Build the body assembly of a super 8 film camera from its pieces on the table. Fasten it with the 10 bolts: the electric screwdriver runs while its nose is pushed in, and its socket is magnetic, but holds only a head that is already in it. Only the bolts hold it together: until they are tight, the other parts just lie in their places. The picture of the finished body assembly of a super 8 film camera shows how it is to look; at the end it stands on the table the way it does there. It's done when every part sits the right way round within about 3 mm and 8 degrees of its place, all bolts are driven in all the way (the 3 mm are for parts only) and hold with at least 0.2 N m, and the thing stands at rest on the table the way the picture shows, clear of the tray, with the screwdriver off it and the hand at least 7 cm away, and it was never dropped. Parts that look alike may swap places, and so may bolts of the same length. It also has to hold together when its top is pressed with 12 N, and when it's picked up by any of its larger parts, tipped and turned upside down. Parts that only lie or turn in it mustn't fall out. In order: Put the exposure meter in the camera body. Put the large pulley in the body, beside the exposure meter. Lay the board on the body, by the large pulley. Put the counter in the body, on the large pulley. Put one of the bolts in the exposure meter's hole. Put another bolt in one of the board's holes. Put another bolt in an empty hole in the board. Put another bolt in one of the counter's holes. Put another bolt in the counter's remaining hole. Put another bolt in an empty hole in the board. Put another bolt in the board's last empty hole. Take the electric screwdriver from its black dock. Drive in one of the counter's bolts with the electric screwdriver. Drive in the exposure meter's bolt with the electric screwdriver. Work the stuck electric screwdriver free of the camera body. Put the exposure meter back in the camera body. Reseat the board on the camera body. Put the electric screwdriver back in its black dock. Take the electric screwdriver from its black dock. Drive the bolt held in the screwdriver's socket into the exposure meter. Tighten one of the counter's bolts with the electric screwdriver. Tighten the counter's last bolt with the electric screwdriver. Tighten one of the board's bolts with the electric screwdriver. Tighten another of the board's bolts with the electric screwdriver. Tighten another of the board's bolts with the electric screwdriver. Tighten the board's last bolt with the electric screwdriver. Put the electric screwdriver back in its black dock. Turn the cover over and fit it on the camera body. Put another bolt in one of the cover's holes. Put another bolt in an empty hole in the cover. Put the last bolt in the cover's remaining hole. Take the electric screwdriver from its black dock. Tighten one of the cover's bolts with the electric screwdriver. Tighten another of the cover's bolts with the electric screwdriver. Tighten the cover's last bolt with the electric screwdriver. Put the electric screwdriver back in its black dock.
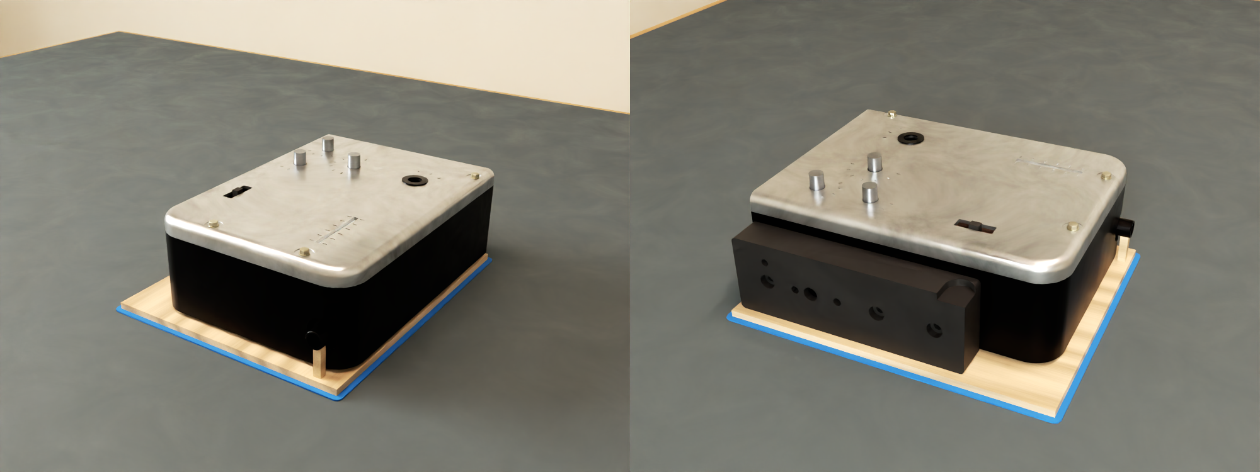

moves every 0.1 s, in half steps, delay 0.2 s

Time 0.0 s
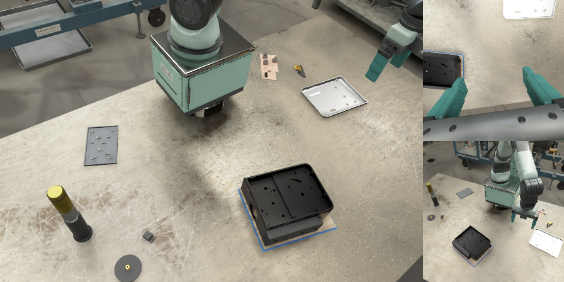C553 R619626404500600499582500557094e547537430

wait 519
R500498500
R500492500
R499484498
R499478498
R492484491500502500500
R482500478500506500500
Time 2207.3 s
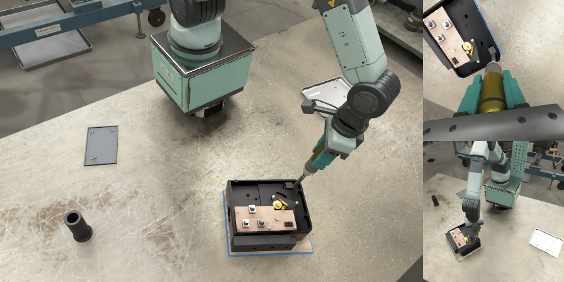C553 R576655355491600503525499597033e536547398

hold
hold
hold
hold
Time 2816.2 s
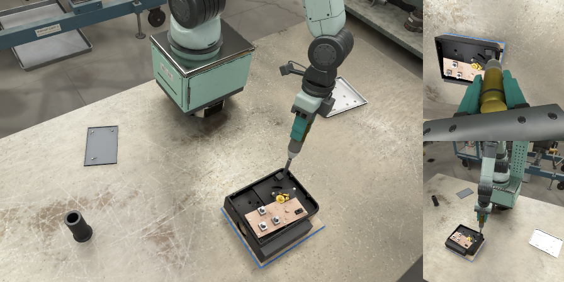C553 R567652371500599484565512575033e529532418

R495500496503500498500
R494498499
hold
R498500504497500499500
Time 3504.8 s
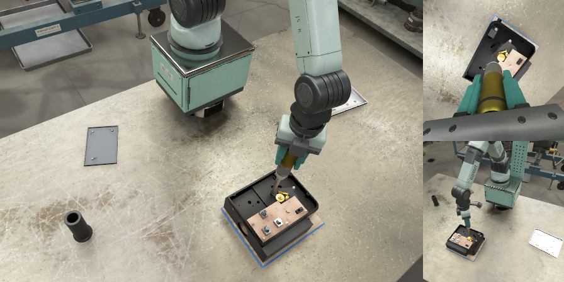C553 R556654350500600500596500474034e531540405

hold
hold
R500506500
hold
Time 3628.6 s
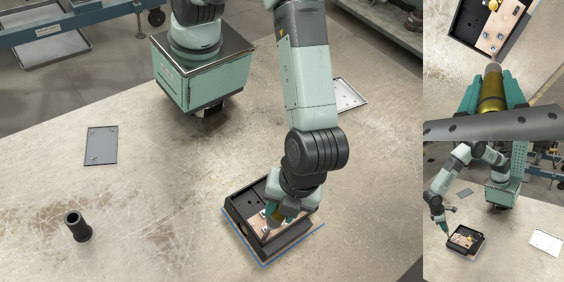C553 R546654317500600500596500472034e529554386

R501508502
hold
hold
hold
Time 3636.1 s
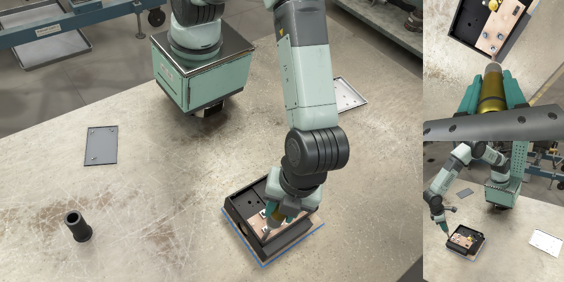C553 R546653317500600500596500472034e529554386

R500494500
R500492500
R500490500
R500490500
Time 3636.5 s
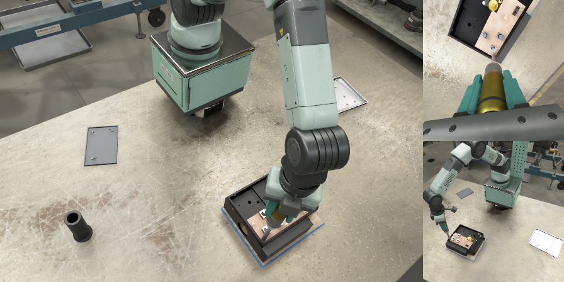C553 R546653317500600500596500472034e529554386

R500492500
R500494500
hold
hold
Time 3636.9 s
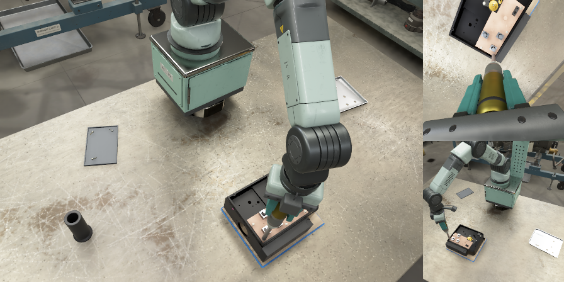C553 R546652317500600500596500472034e529553387

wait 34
R500492500
R500486500
R500470500
R500450500
R499438506498500501500
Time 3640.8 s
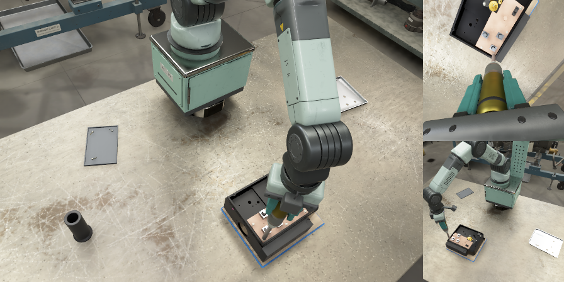C553 R546650317500600500596500472034e529553387

R498436513498500504500
R497450530494500506500
R495472548490500511500
R493490554490500514500
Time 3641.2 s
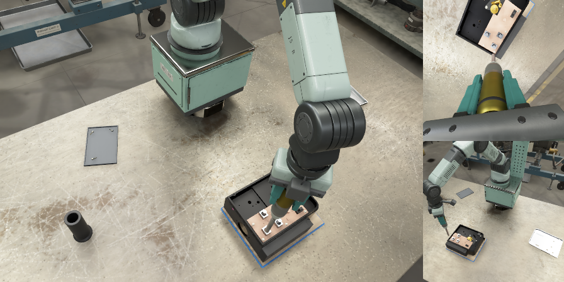C553 R546639319499600499596501472034e528547392

R493500546490500511500
R494514528494500506500
R497526511
R499538503
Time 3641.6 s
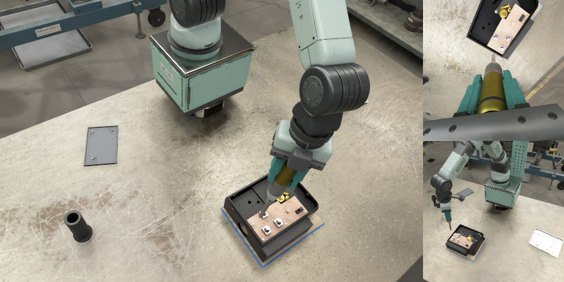C553 R545636329491599491596506472034e529540403

R501546502
R500546500
R500542500
R500526500
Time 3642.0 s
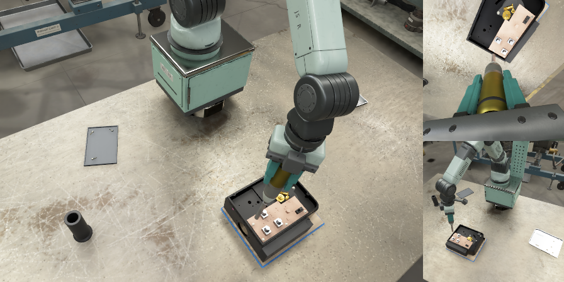C553 R544644330490599490596507472034e531541402

R500514500
hold
hold
hold
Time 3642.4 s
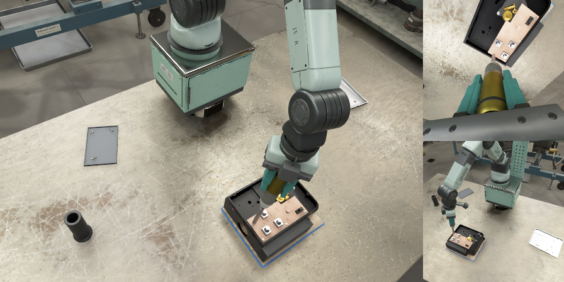C553 R544651330490599490596507472034e532544399

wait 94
R503500501
R503502501499500503500
hold
hold
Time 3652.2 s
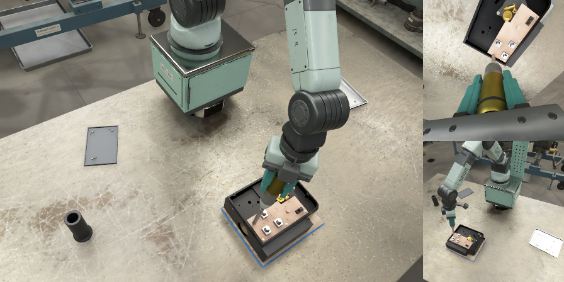C553 R544651330490599490596507472034e533544399

hold
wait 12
R500502500
R500504500
R500504500
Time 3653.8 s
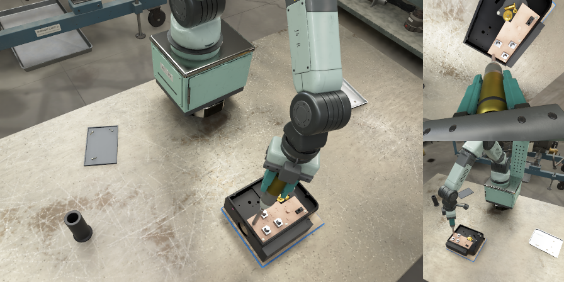C553 R545651330489599490596508472034e533544399

R500504500
R500506500
R500508500
hold
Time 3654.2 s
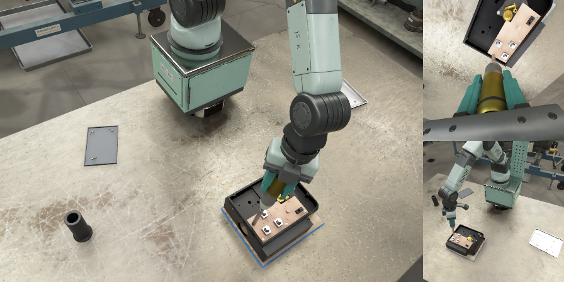C553 R545652330489599490596508472034e534545399

R497504499
R495502496502500496500
R491502494504500495500
R491500494504500495500
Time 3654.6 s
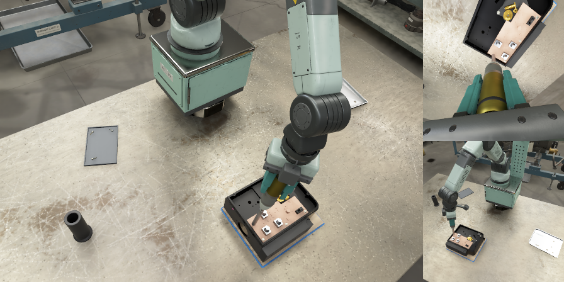C553 R544652330489599490596508472034e534545398

R494500494504500495500
R493500493504500495500
R491498494504500495500
R491498494504500495500
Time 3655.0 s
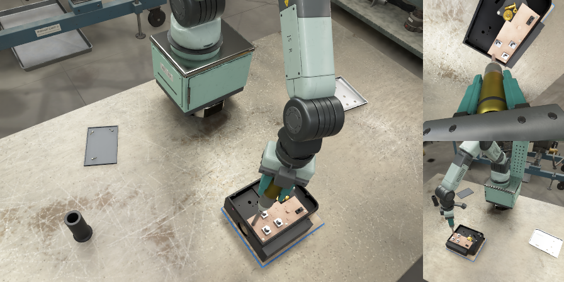C553 R543652329493600494596505472034e531545396

R491498494502500496500
R493496493502500496500
R493496493504500495500
R493496493
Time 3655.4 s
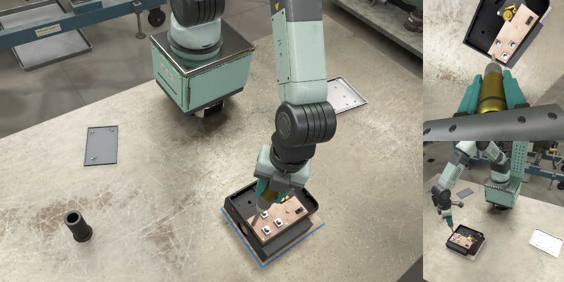C553 R541652328497600497596502473034e527546394

R495500496502500499500
R499504498
R498506501
R498508501
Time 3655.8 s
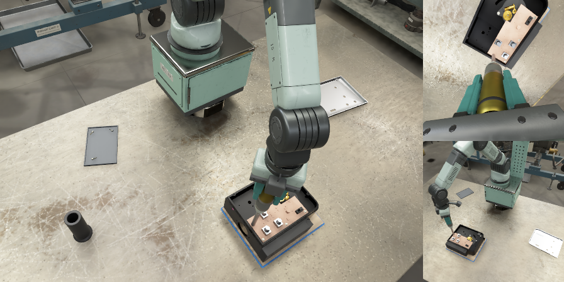C553 R540652326500600500596500473034e525547391

R498508501
hold
hold
hold
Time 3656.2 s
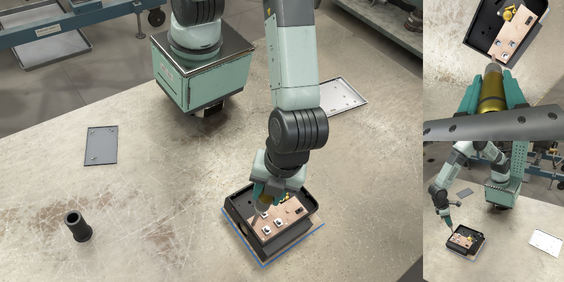C553 R540653326500600500596500473034e525547391

hold
hold
R498508501
hold
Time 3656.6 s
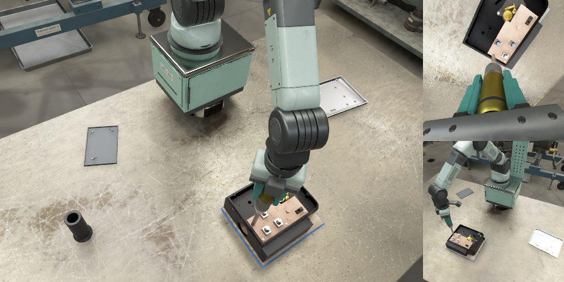C553 R540653326500600500596500473034e525547391

hold
hold
hold
R498506501
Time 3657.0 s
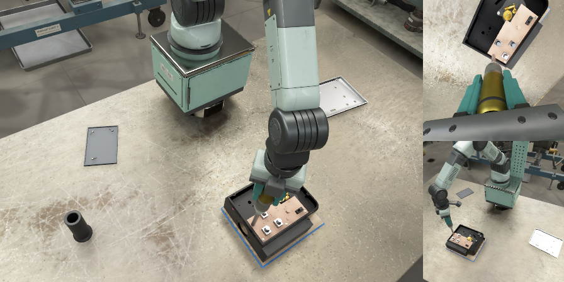C553 R540653326500600500596500473034e526547391

hold
R498508501
hold
hold
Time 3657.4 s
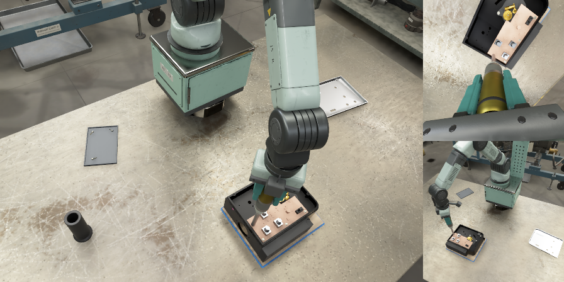C553 R540653326500600500596500473034e525547391

hold
hold
hold
hold
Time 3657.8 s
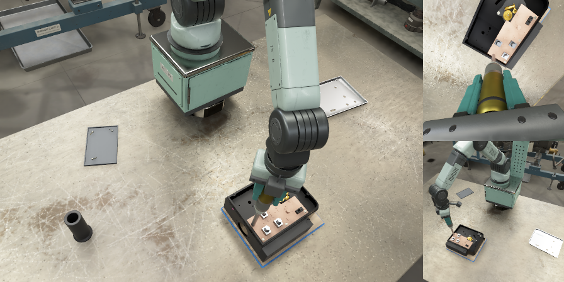C553 R540653326500600500596500473034e525547391

R498508501
hold
hold
hold
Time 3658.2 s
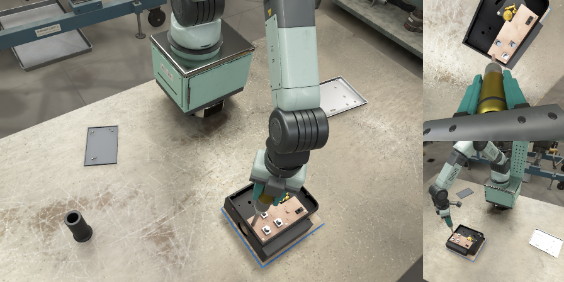C553 R540653327500600500596500473034e526547391

R498506501500500500500
hold
hold
hold
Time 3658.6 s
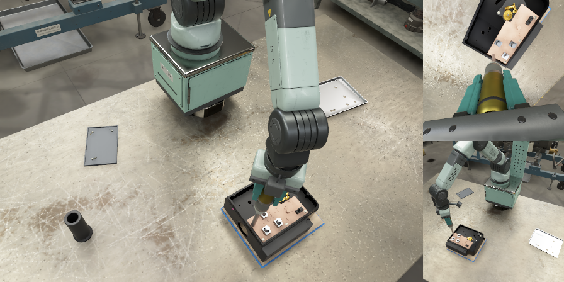C553 R540653327500600500596500473034e525547391

R500506500
hold
hold
hold
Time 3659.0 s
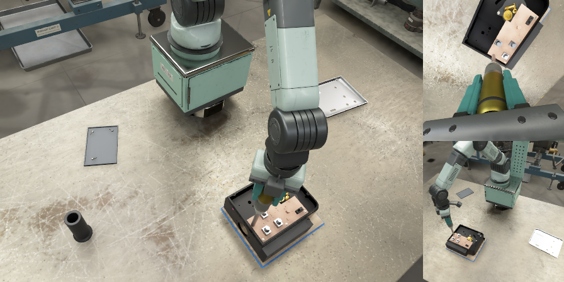C553 R540653327500600500596500473034e525547391

hold
R500506500
hold
R498508501
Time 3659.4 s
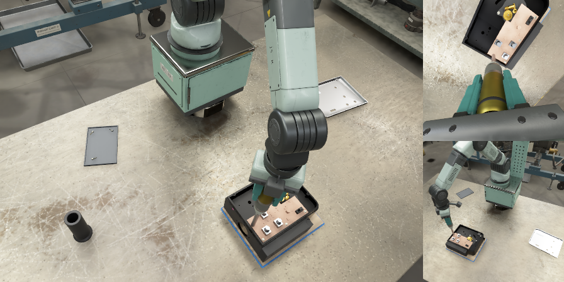C553 R540654327500600500596500473034e526547391

hold
hold
hold
hold
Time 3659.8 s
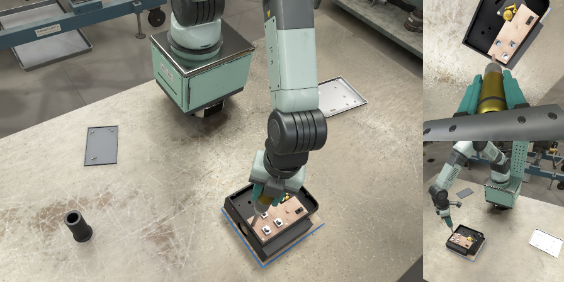C553 R540654327500600500596500473034e525547391

hold
hold
R500508500
hold
